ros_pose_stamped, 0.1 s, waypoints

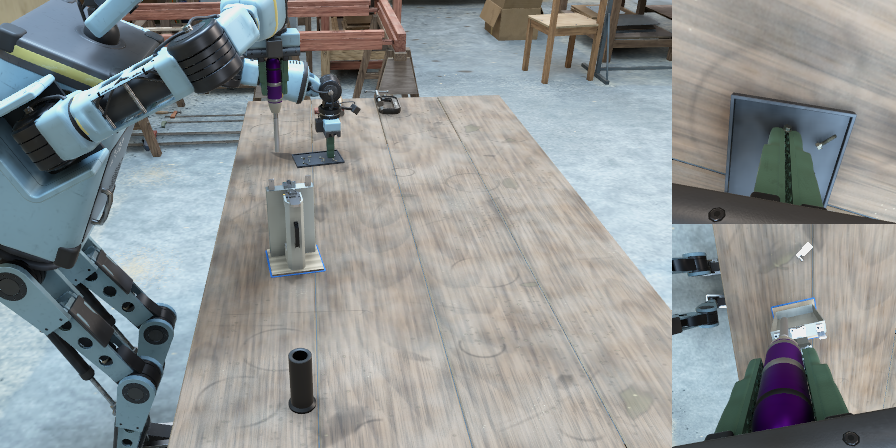R 452 4 392, -1 0 -100, 99 17 -1, 32. L 584 523 15, 0 0 -100, 14 -99 0, 2. Base. Camera 533 -1383 831, 3 87 -49, 100 -4 -1
right_pose: {position: {x: 0.4515, y: 0.0036, z: 0.3917}, orientation: {x: -0.644, y: -0.765, z: 0.001, w: 0.004}}
right_gripper: {position: 0.0320}
left_pose: {position: {x: 0.5836, y: 0.5227, z: 0.0150}, orientation: {x: 0.998, y: 0.068, z: -0.001, w: 0.002}}
left_gripper: {position: 0.0018}
base: {forward: 0.0000, left: 0.0000, turn_left: 0.000}

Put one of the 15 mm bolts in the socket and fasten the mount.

right_pose: {position: {x: 0.4511, y: 0.0029, z: 0.3921}, orientation: {x: -0.645, y: -0.765, z: -0.002, w: 0.004}}
right_gripper: {position: 0.0003}
left_pose: {position: {x: 0.5836, y: 0.5227, z: 0.0180}, orientation: {x: 0.998, y: 0.064, z: 0.000, w: 0.002}}
left_gripper: {position: 0.0049}
base: {forward: 0.0000, left: -0.0002, turn_left: 0.000}
